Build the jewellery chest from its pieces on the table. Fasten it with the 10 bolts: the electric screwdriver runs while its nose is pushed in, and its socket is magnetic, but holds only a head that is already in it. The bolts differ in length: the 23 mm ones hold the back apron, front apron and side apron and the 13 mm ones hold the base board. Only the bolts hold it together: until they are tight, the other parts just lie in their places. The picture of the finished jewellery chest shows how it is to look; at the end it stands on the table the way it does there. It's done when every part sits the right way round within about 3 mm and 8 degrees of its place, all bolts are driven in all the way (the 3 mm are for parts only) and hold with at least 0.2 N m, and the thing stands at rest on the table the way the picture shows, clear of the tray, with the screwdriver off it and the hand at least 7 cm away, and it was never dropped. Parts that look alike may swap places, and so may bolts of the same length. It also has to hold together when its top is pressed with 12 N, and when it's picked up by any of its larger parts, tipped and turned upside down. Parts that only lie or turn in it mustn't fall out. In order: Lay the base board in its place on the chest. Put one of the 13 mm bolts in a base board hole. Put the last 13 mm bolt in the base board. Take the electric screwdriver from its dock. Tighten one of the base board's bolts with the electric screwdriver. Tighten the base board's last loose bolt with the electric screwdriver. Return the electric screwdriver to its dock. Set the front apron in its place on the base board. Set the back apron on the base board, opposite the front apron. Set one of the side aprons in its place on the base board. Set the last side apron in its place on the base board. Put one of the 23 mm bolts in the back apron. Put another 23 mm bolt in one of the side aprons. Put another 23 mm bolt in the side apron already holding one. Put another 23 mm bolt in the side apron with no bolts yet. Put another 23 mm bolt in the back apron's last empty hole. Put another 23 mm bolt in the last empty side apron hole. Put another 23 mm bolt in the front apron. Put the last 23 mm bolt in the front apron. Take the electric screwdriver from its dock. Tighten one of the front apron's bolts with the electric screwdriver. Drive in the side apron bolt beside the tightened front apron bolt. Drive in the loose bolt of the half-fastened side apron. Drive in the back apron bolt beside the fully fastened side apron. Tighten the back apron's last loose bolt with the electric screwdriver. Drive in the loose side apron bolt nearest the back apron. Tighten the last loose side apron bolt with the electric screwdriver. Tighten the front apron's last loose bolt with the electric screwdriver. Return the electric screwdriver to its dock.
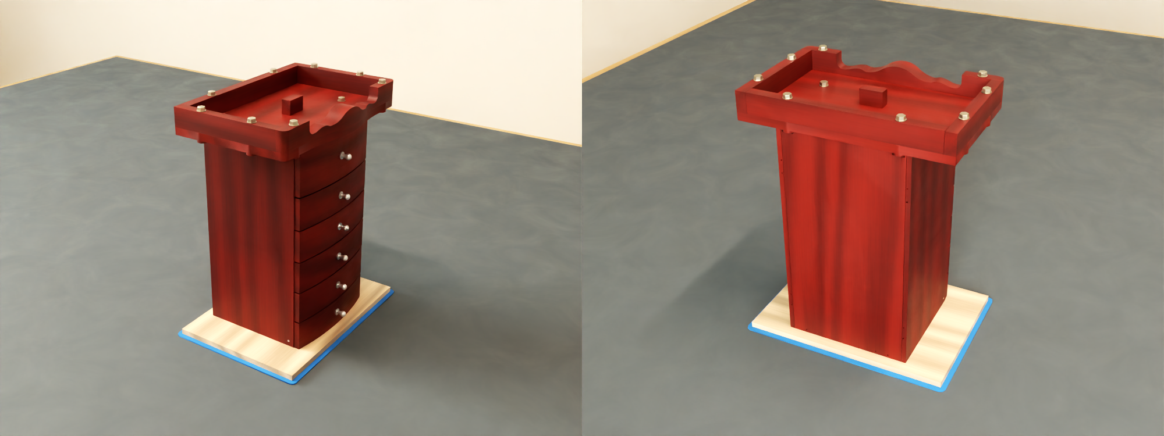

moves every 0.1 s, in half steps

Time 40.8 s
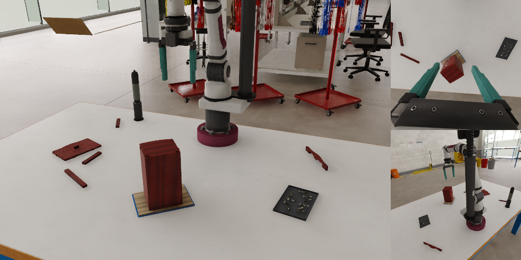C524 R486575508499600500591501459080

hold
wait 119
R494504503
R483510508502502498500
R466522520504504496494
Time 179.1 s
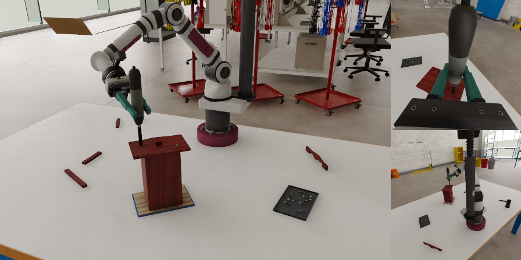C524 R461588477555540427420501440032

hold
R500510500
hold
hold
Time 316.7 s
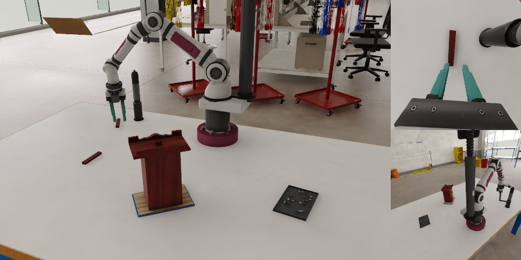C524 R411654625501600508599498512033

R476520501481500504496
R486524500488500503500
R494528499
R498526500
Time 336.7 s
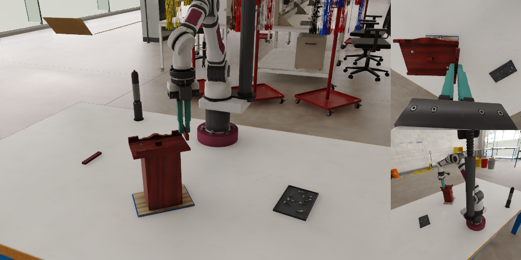C524 R490606485499600499597501525007

R507526507500486500500
R500528504
R496524504
R496516502500500500500
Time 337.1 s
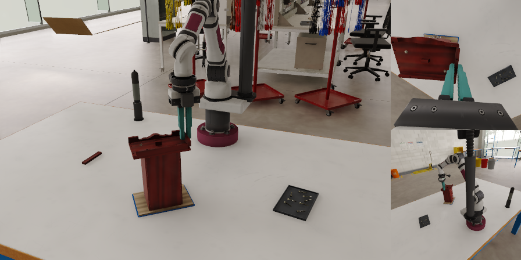C524 R490611486499600499596501529007

hold
hold
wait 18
R498502500
R498504502
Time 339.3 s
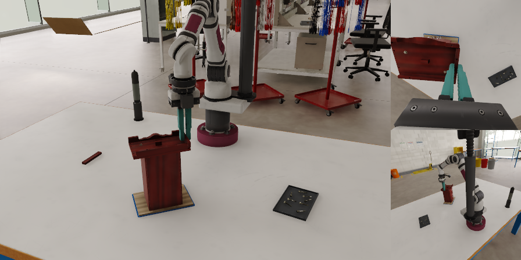C524 R490612486499600499596501529007

R498504502
R500506500
hold
R500506500
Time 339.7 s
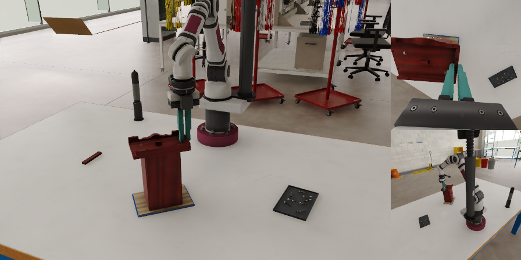C524 R490613486499600499596501529007

R500506500
R500506500
hold
R500504498500500498500
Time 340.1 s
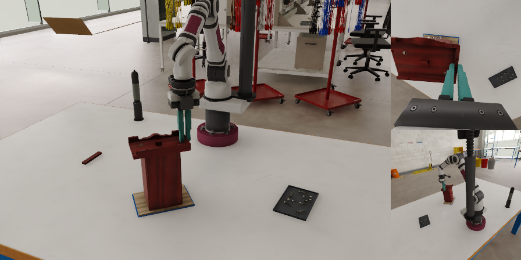C524 R490613486499600499596501529007

R500504496
hold
R500502496
R500504496
R500504498
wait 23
R500502498
R502494498
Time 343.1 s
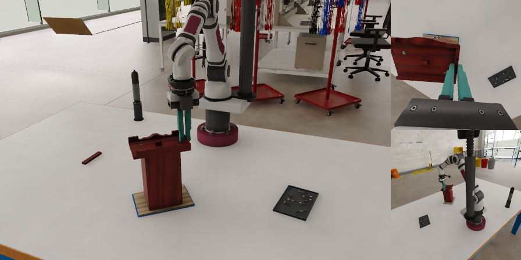C524 R490613486500600500596500529007

R502480498
R504466496500504500500
R504460498500514500500
R504460498500528500500
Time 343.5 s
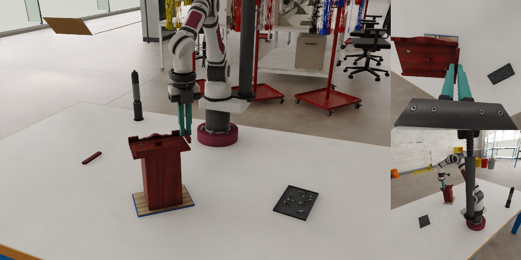C524 R490607486500600500597500525007

R502470498500548500500
R500480498500564498500
R500488500500574498500
R500492500500576500500
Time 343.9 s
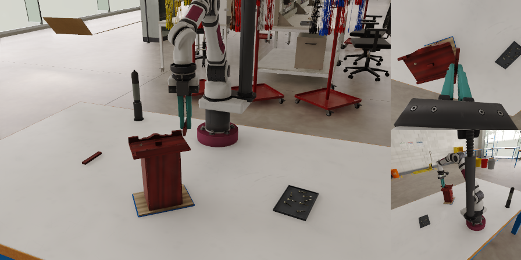C524 R491602485500600499599500484007

R502494502500578500500
R500494502498578500500
R500494500498576500500
R500496498500576500500
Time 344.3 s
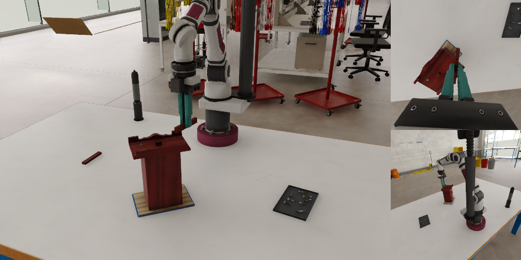C524 R491601485499600499576500435007

R500498500500578498500
R500500500498578498500
R500502500498578500500
R502504500500578500500
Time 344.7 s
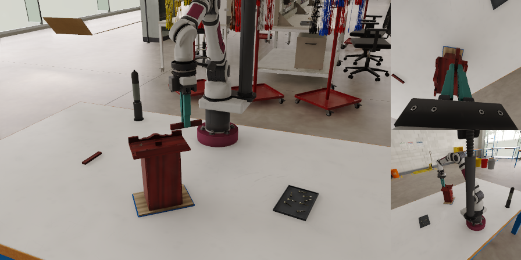C524 R490601485499600499530499405007

R502504500500578498500
R500506500500578498500
R500506500500578498500
R500508500500578500500
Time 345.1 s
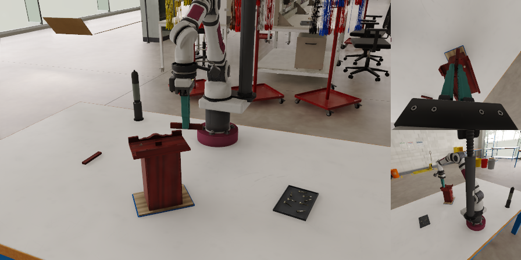C524 R490602485500600499476499403007

R500508500500578500500
R500508500502576500500
R500508500502572498500
R502508500500568498500
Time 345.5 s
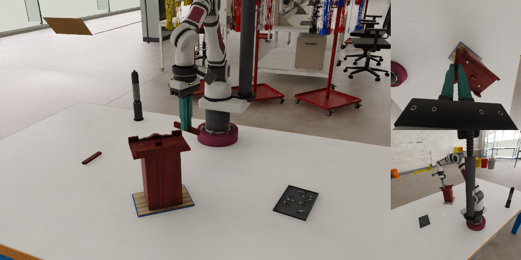C524 R490604485500600500434500425007

R502508500500564500500
R500508502500556500500
R498512502500544500500
R498516502500532500500
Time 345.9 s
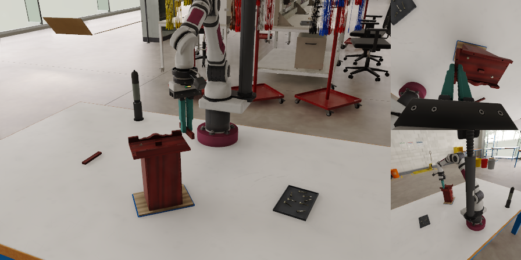C524 R490606486500600500407500462007

R496524504500518500500
R496530504500508500500
R496526502
R496516500
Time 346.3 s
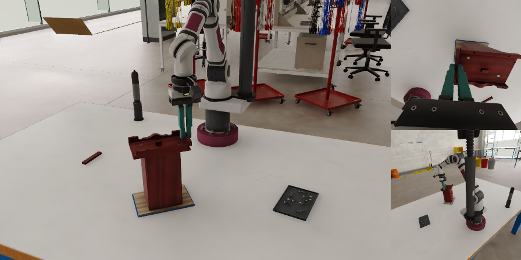C524 R489611486501600500404501471007

hold
hold
hold
R500500502500502500500
hold
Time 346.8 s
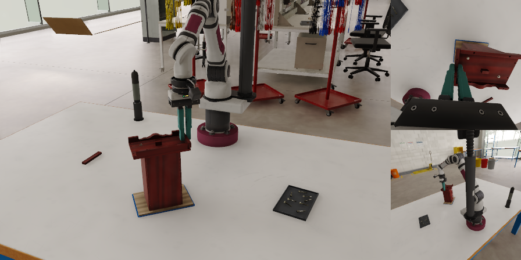C524 R489612486500600500404500471007

R500500500
hold
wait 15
R498500502500498500500
R498502502
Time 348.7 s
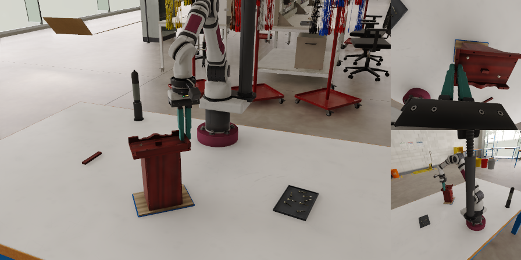C524 R489612487500600500404500471007

R498504502
R500506500
R500506500
R500506500
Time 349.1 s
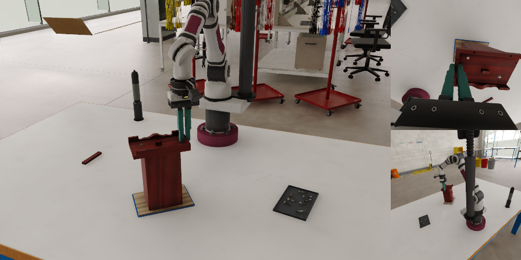C524 R488613487500600500404500470007

hold
R500506498
hold
R500504496
R502504496
R503504494
R503502494
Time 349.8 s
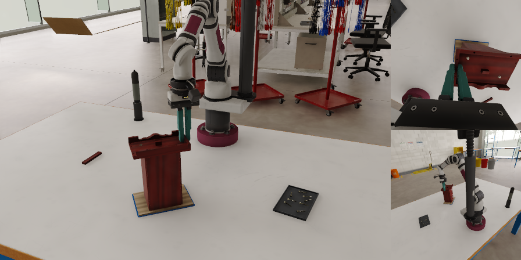C524 R488613486500600501404500470007

R502504496
R500504498
R500506498
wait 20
R500506500498500498514
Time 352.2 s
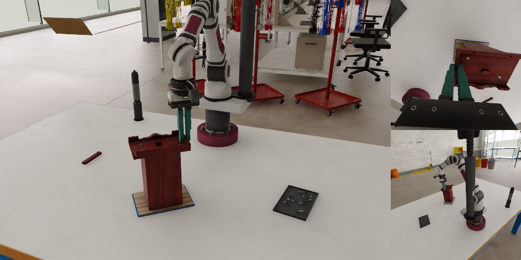C524 R488613486500600501404501471007

R500506500498500500509
hold
R500500498500500500500
hold
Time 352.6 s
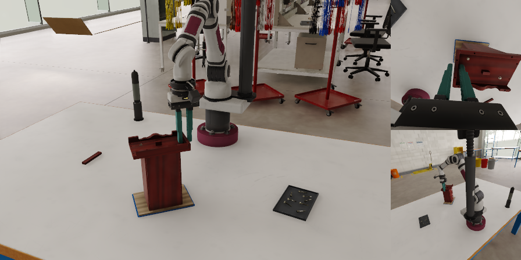C524 R488614486501600501404501471016

hold
R500498500
R500492500
R500484500
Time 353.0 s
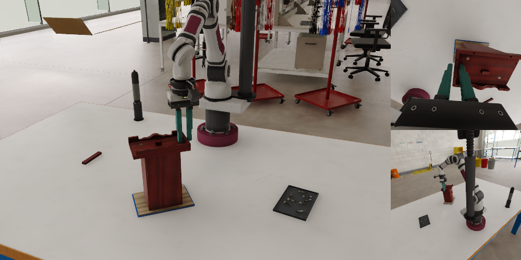C524 R488613486501600500404501471016

R500474500
R500472500
R500476500
R500486500
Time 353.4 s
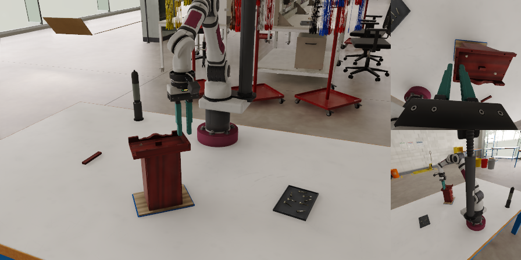C524 R488608486501600500404501471016

R500494500
hold
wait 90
R500498502
R498490504500496500500
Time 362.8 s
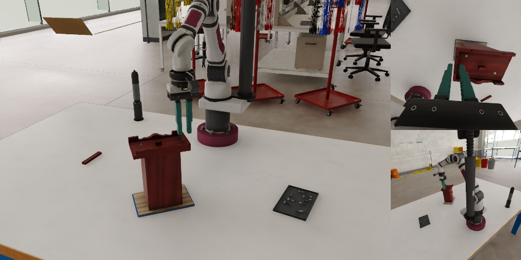C524 R488607486501600500404501471016

R489482509500490500500
R471476525500478502500
R453478541500462504505
R437486555502448504500
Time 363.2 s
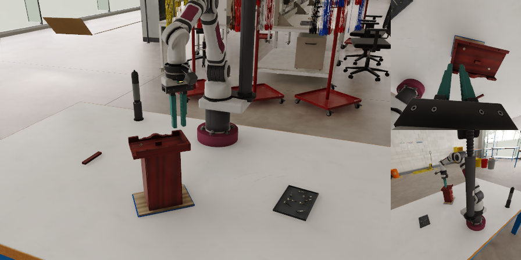C524 R483603491500600500410500456016

R429496562504440504503
R426508564504436504500
R427518560504434504500
R431526555504434502500
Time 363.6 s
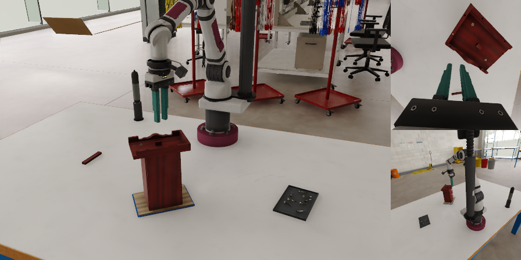C524 R469604503497600500437498422019

R434534551506434501500
R436544549506434499500
R436552547504434498503
R439556543504434498500
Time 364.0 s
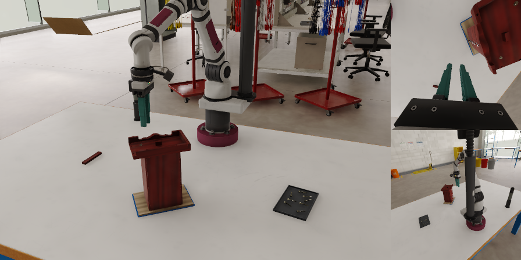C524 R457611512498600501473501404019

R439560539504432498504
R439566538502432498500
R439568538500432498500
R439570538500432500500
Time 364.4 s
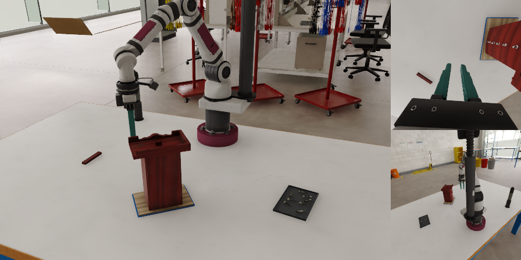C524 R444625520500600502526502404023

R439572538500430500500
R439576538500430500500
R440576536500430500503
R442574534500434502500
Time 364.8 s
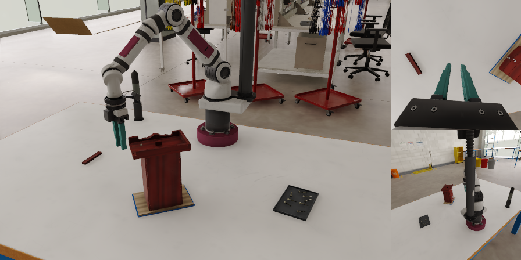C524 R432640528501600502569501427023

R449566528498440502500
R463548522498456502500
R476530515500472502500
R487514507500486504500
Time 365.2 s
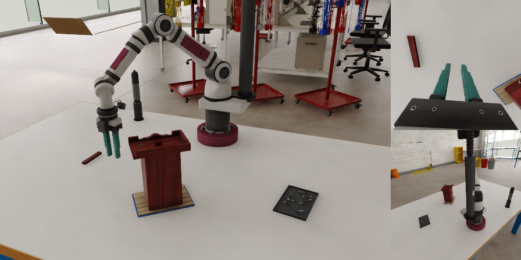C524 R424650533500600501588500453026

hold
hold
R500500500
hold
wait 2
